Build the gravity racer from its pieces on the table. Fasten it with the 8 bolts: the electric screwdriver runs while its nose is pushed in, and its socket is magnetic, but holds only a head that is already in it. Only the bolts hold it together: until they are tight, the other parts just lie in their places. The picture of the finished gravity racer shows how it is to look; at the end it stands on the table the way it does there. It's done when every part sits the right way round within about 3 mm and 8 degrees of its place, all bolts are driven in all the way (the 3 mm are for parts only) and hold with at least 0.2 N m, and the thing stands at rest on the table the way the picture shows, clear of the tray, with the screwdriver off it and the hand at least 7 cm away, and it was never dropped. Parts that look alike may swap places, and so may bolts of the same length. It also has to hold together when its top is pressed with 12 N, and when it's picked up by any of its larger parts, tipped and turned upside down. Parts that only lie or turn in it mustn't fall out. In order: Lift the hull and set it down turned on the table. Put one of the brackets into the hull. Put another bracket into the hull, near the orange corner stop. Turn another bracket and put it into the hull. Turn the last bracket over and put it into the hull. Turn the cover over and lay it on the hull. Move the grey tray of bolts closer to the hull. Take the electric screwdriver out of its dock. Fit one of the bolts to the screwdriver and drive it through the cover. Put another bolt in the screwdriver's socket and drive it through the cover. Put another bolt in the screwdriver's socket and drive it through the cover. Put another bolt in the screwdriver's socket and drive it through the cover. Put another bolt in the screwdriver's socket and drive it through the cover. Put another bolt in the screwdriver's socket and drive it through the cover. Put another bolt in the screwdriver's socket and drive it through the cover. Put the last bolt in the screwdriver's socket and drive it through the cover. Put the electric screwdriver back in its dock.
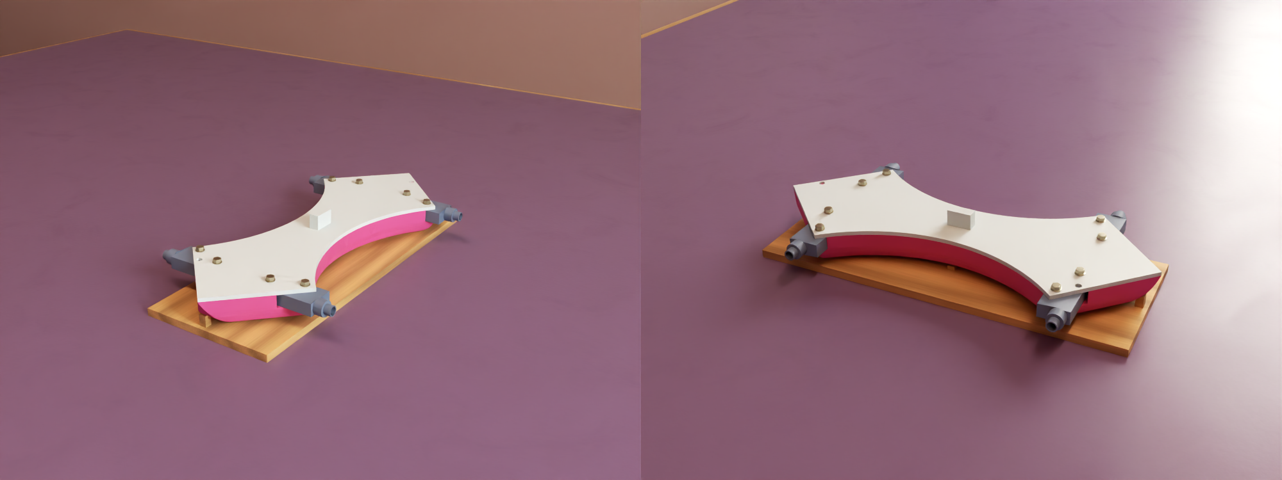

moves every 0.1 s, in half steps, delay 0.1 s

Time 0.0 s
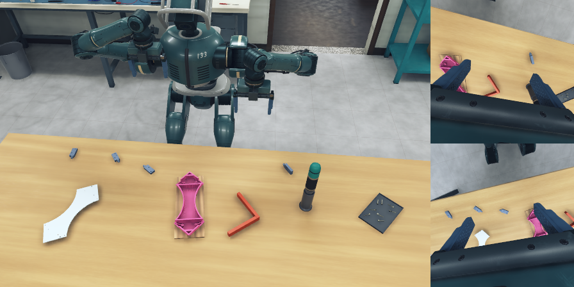C546 R429694527500600500599500488110e367673549 L524714494500600502599500487110e576693538

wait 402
R500494500 L500494500
R500482500e500482500 L500482500e500482500
R500466500e498464501 L500466500e500464500
R500456500e497452499 L500456500e503452501
R500448500e499446498 L500448500e500446500
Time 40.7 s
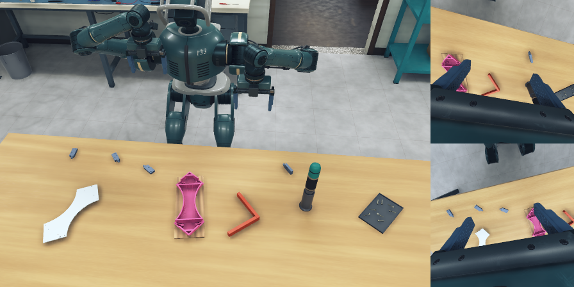C546 R429688526500600500599500488110e367669549 L524709494500600502599500487110e576689538

R500440500e499440498 L500440500e502440499
R500440500e497436497 L500440500e502438499
R500446500e496440495 L500444500e503442497
R500452500e494444492 L500452500e505450496
R500464500e492456491 L500464500e507462495
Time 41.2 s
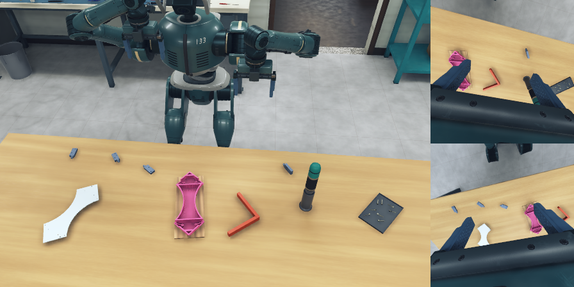C546 R429673527500600500599500488110e368654550 L524693494500600502599500487110e576674538

R500478500e492470491 L500480500e507476495
hold
L500500500
hold
hold
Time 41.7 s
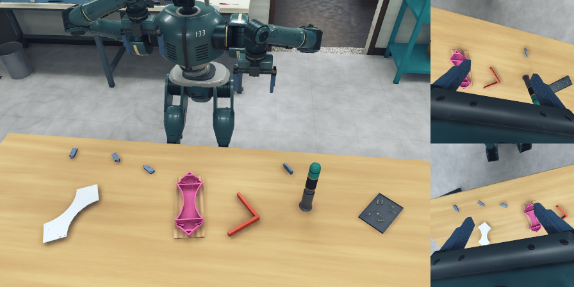C546 R429669526500600500599500488110e367648549 L524690494500600502599500487110e576668538

hold
hold
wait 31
L495506498
L487516495e497492499
L473532488500498500494e493484499
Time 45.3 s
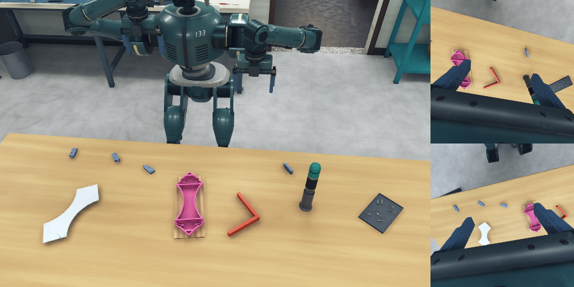C546 R429669527500600500599500488110e367648549 L524690494500600502599500487110e576668538

L457550481500496500500e485484489
L447566477500494500489
L442574475
L440576476500496500496
L438574476498494501500
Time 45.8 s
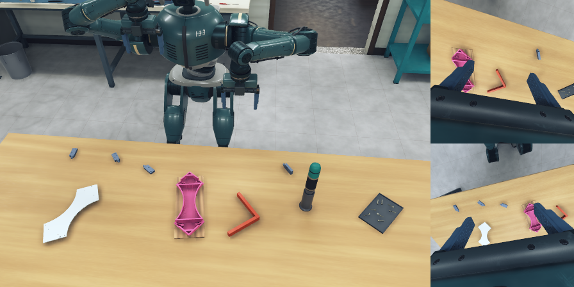C546 R429669527500600500599500488110e367648549 L511707489501600502600500491095e571667533

L438572476498494501495e461514464
L440574476500496500500
L442574475500496500495
L442576475499494503500
L443574474499494503495
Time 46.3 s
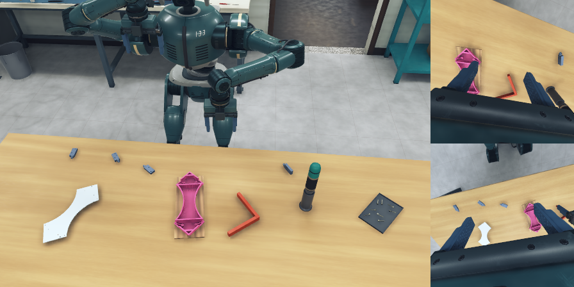C546 R429669527500600500599500488110e367648549 L494727482501600502600499495085e559673522

L442574475
L440572476500496500495e442526470
L438574476498494501500
L439574478498494501495
L442572477
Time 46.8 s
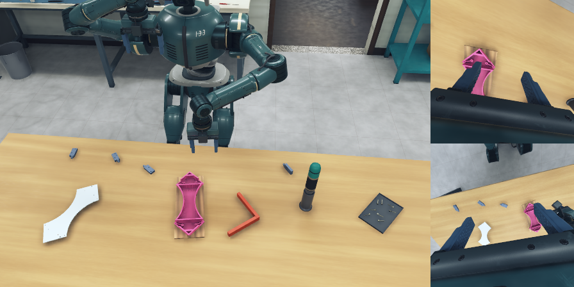C546 R429669527500600500599500488110e367648549 L477748476500600502600500500070e543681513

L451562477500496500500
L464544483
L480524489498498501500
L492510497
L497502499498500501503
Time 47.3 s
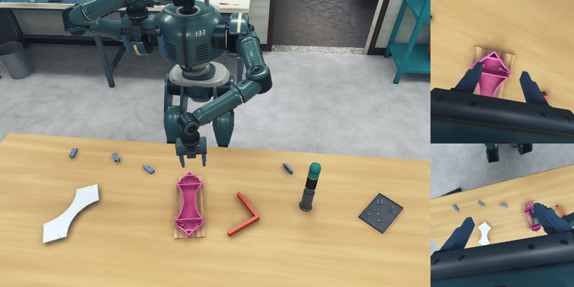C546 R429669527500600500599500488110e367648549 L468760471500600502600500503070e530689510

L500498500
L500498500500500500496
hold
L500500500
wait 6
B507500500
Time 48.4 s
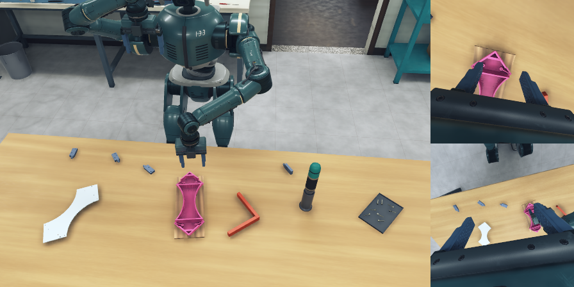C546 R429669527500600500599500488110e367648549 L467760472500600501600500503069e530690510

B521500500
B536500499
B547500499
B552500499
B549500500
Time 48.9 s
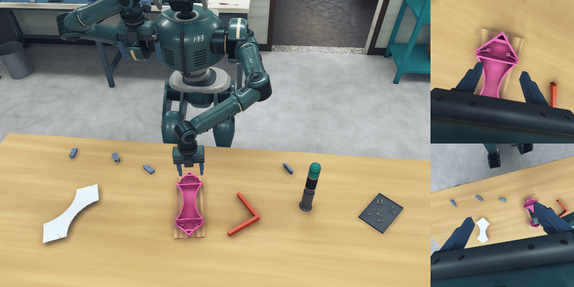C546 R427669513500600500599500487110e365648536 L465760458500600501600500503069e528689496

B539500500
B524500500
hold
hold
hold
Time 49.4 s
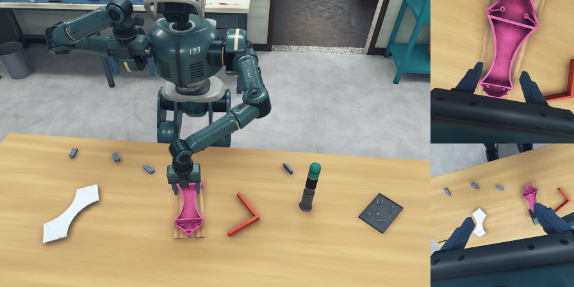C546 R425669495500600501599500487110e363648518 L463760440500600502600500503069e526690478

hold
hold
hold
hold
hold
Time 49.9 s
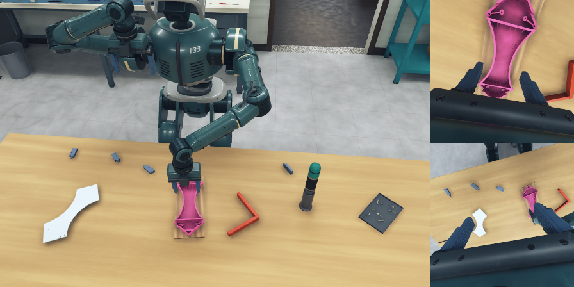C546 R425669496500600500599500487110e363648519 L463760441500600501600500503069e526690479

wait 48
L500504500500500500503
L499512498
L499526498500500500495
L499544498
L501554497500500500496
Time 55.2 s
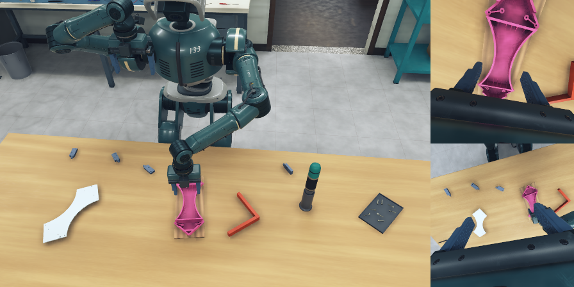C546 R425669496500600500599500487110e363648519 L463763441500600501600500503068e525691479

L504552498
L504544498498500501500
L502534499
L500524500498500501495
L500514500500500500500
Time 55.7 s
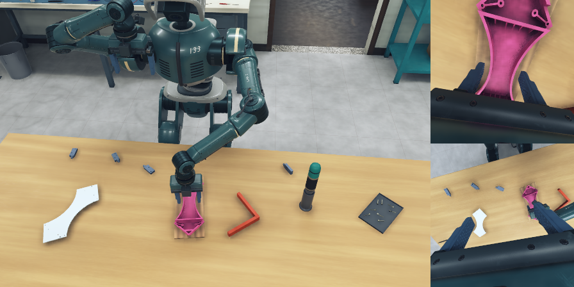C546 R425669496500600500599500487110e363648519 L464775440500600501600500503064e524698479

L500508500
hold
hold
L500500500500500500495
hold
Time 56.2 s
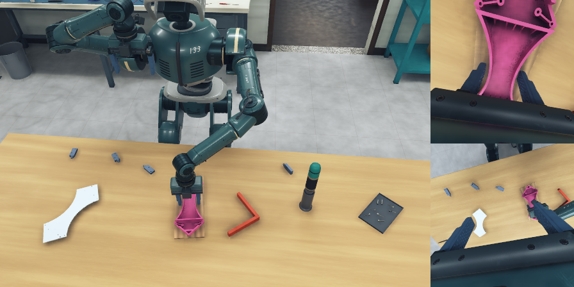C546 R425669496500600500599500487110e363648519 L464778440500600501600500503059e523699479

L500500500500500500495
hold
L500500500500500500496
hold
L500500500500500500495
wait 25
L500494500
L499488498
L500472500500498500500
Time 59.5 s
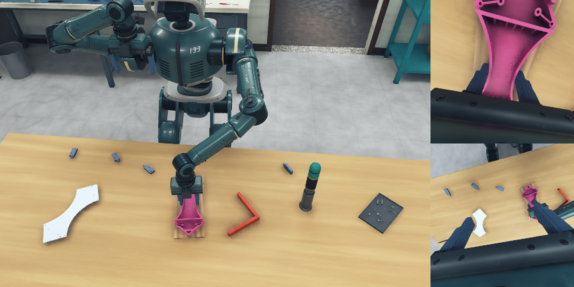C546 R425669496500600500599500487110e363648519 L464778440500600501600500503049e523699479

L500460504500492500500
L503462516500474500500
L504472531500452500500
L505486543500432500500
L507496551500418500500
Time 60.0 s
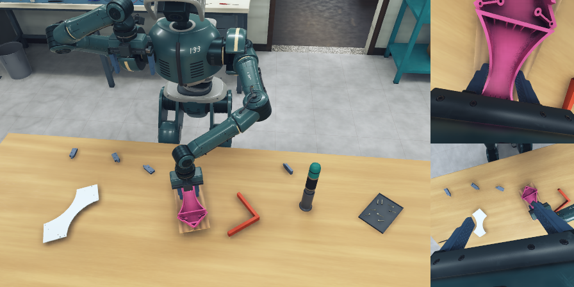C546 R425669496500600500599500487110e363648519 L464770444500600501597500523049e527694479

L506502556500412500500
L506504554500412500500e521492504
L504510546500426500500
L504518535501442502500
L504524520502468499500
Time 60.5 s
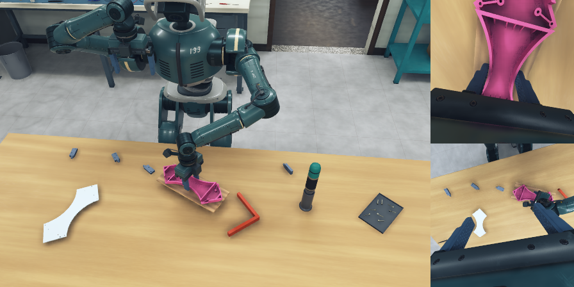C546 R425669496500600500599500487110e363648519 L466770458500600500553500585049e533693480

L502530510502488499500
L499524503
L500514500
L500508500
L500506500
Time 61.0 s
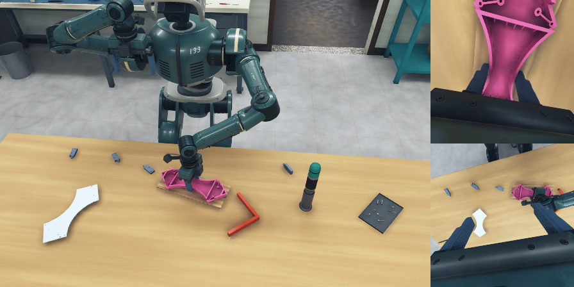C546 R425669496500600500599500487110e363648519 L467777461500600501540500592049e533696481

L499502498500498500500
hold
hold
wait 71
R500500500500500500497
R500510500500506500500e493496505
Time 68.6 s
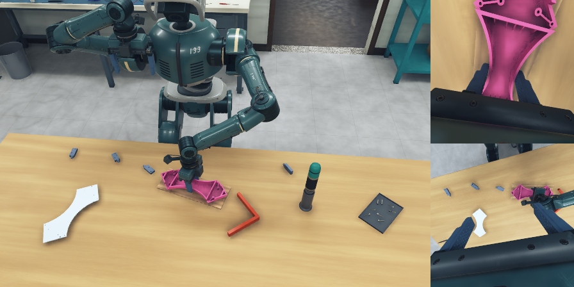C546 R425669496500600500599500487110e363648519 L467778461500600500539500592049e533697481

R497524499500514500493e487490514
R495546498500528500500e479486528
R492570497500544500493e475494528
R490584496500554500500
R489592494500558500492 L500500500500500500506
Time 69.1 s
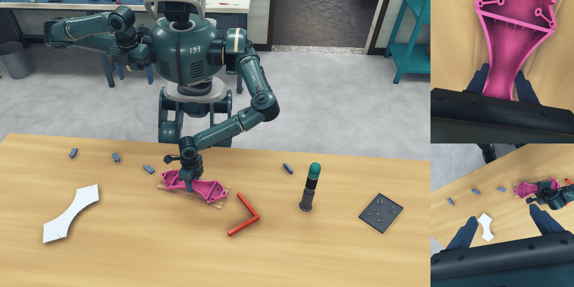C546 R424679496500600500594500467093e359646524 L467778461499600500539500592049e533696481

R489596494500560500500e476522504
R487594495500562500493 L500500500500500500515
R487592495500560500500 L500500500500500500510
R491596493500560500492 L498500501500500500506
R492596492500560500500e494520492
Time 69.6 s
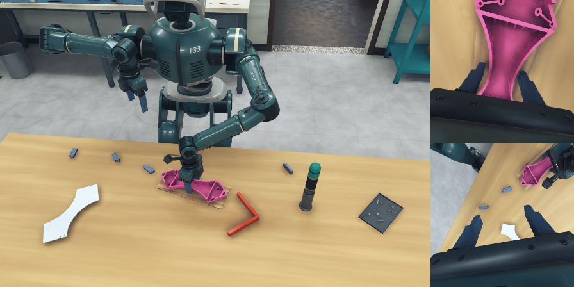C546 R421705494500600501561501421078e353653524 L467778461499600500539500592064e533696481

R492596492500560500493
R490594491498562501500 L503496501
R490594491498562501492 L503492501
R491594493500560500500e503526481 L503476501
R490594496500560500493 L505458502
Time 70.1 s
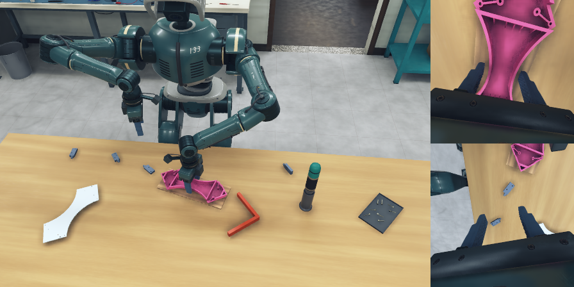C546 R419731492499600501508501400055e352660520 L467777461499600500539500592064e533696481

R490594496498560501500 L520444502498500496500
R487598495499560503493 L538440503499498494500
R488594492501558502500 L560446507499496492500
R490590491500556500497e508540479 L576456509498496490500
R491574495498548501500 L587462511498496490500
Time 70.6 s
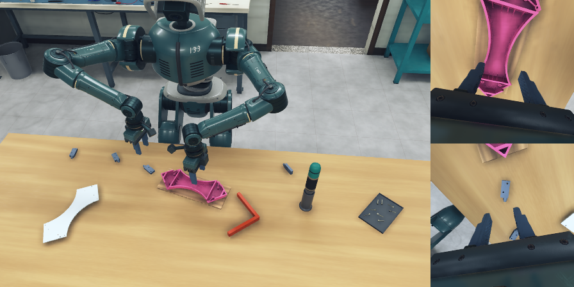C546 R416758490498600502453501412041e354670514 L475763462503600499538500593064e541687483

R496550495498532501500 L591464509497496488500
R498526496498518501500 L590464507497496488500e561470537
L589464506497496488500
R500500500 L588464508497496488500
L589464510497496488500
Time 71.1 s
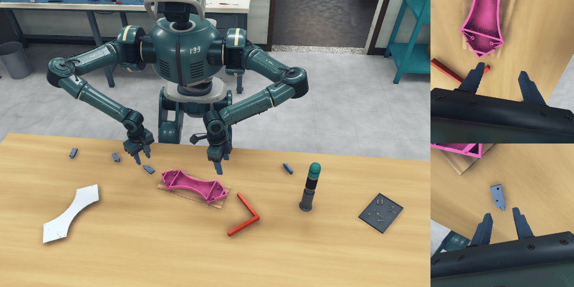C546 R415770489498600502431500428038e355676511 L499752464513599496534499594064e559680492

L588464508497496488500
L583464506496496491500
L567472504497496493500
L549480503499498492500
L527488502
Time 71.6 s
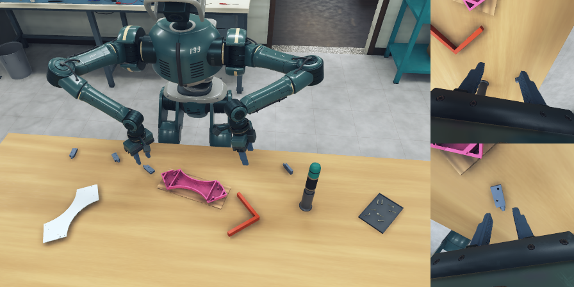C546 R415770489498600502431500428038e355676511 L521743467521597493531500595064e574678505

L510496502
hold
hold
hold
hold
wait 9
